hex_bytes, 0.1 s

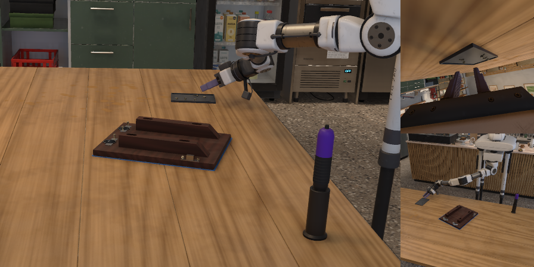R 49 545 2163, -75 52 42, -49 0 -87, 30. Base. Camera 591, 1 31 95, 100 -5 0

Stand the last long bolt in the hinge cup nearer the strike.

800800800800800800BA0800800800
